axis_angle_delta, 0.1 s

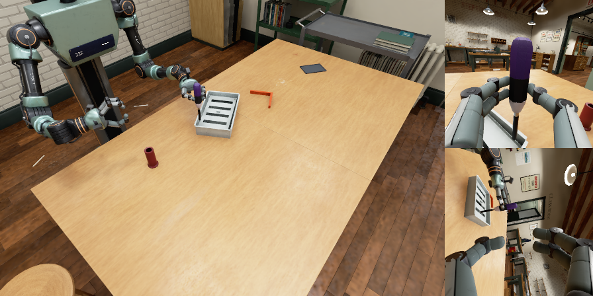R 584 -155 276, 35 94 4, 11 -8 99, 40, tips 0 -29 129, 12 28 131, -12 28 131. L 663 143 206, 91 -42 0, -42 -91 3, 24, tips 0 20 146, 12 -21 146, -12 -21 146. Base. Camera 1371 -516 877, -45 53 -72, 77 64 -1

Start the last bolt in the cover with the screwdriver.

right position: 0.0 0.0 0.0; rotation: -0.99 0.11 -0.02 0.1; gripper: 4.1; thumb: 0.0 0.0 0.0; index: 0.0 0.0 0.0; middle: 0.0 0.0 0.0
left position: 0.0 0.0 0.5; gripper: 0.9; thumb: 0.0 -2.3 -1.0; index: 0.0 2.0 -0.8; middle: 0.0 1.6 -0.5
